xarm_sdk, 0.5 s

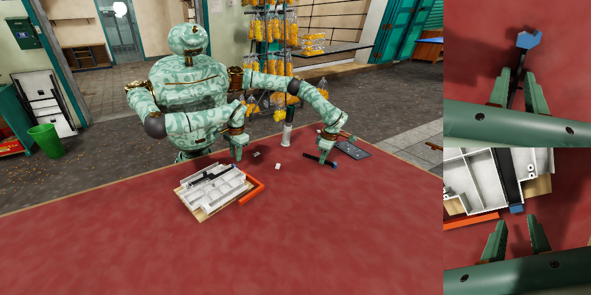R 442 73 79, 0 -2 -100, -97 -24 0, 29. L 581 452 17, 1 0 -100, 43 -90 1, 21. Base. Camera 1075 -251 598, -77 32 -55, 41 91 -5
right.set_servo_cartesian([442.2, 72.7, 78.7, 179.9, -0.9, -76.2])
right.set_gripper_position(227)
left.set_servo_cartesian([580.9, 452.0, 17.2, 179.7, -0.3, 25.6])
left.set_gripper_position(162)
base.move(0.0, 0.0, 0.0)

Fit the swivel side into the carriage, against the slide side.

right.set_servo_cartesian([442.2, 72.6, 78.6, 179.9, -0.9, -76.3])
left.set_servo_cartesian([580.6, 452.8, 12.4, 179.8, -0.6, 25.6])
left.set_gripper_position(154)
